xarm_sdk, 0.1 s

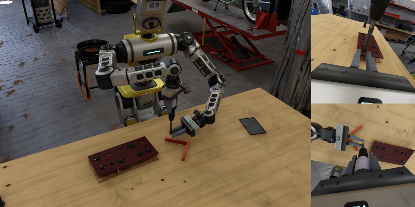R 447 -62 1034, 0 0 -100, 50 -87 0, 34. L 448 -51 881, 0 -98 -19, -100 0 1, 17. Base. Camera 1428 -606 1794, -76 36 -55, 42 91 0
right.set_servo_cartesian([446.6, -62.0, 1033.5, -179.9, -0.2, 30.1])
right.set_gripper_position(263)
left.set_servo_cartesian([447.5, -51.4, 880.6, 177.8, -78.9, -87.8])
left.set_gripper_position(129)
base.move(0.0, 0.0, 0.0)

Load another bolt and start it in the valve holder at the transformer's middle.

right.set_servo_cartesian([446.5, -62.0, 1035.2, -179.9, -0.3, 30.0])
right.set_gripper_position(0)
left.set_servo_cartesian([447.1, -49.2, 879.6, 177.6, -78.9, -87.6])
base.move(0.2, 0.0, 0.0)
